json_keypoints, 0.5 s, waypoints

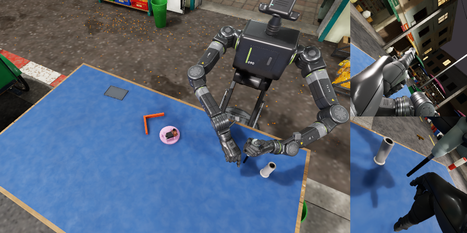R 617 45 101, 3 6 -100, 51 86 6, 68, tips 15 -10 124, 15 103 125, 6 43 74, -10 40 66, -21 39 59. L 613 54 312, -13 -97 21, -98 10 -15, 0, tips 68 -94 79, 21 -41 82, 6 -32 71, -11 -29 67, -28 -41 71. Base. Camera 1134 -7 1065, -52 -27 -81, -44 90 -1
{"right": {"points": [613.4, 38.2, 221.0, 594.2, 7.0, 98.5, 639.1, 82.8, 104.0], "thumb": [14.7, -10.3, 123.6], "index": [15.0, 102.5, 124.8], "middle": [5.7, 43.3, 74.3], "ring": [-9.5, 40.2, 65.7], "little": [-21.3, 39.4, 59.2]}, "left": {"points": [628.5, 169.9, 286.7, 603.2, 54.6, 310.6, 622.9, 52.6, 313.7], "thumb": [68.3, -93.6, 78.8], "index": [21.1, -41.4, 82.3], "middle": [5.6, -31.8, 71.2], "ring": [-10.7, -29.4, 67.4], "little": [-28.4, -41.3, 71.3]}, "base": [0.0, 0.0, 0.000]}

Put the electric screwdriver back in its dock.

{"right": {"points": [611.0, 37.6, 220.9, 593.5, 6.4, 98.2, 638.3, 82.1, 104.2], "thumb": [14.8, -10.3, 123.6], "index": [15.0, 104.0, 124.6], "middle": [5.7, 43.3, 74.4], "ring": [-9.5, 40.4, 65.7], "little": [-20.9, 39.4, 58.6]}, "left": {"points": [627.9, 168.3, 287.6, 602.6, 52.9, 310.8, 622.3, 50.9, 313.8], "thumb": [63.8, -95.6, 79.7], "index": [21.2, -41.1, 77.1], "middle": [5.6, -33.6, 65.0], "ring": [-10.8, -32.0, 62.0], "little": [-28.5, -41.4, 70.0]}, "base": [5.0, 50.7, 0.001]}
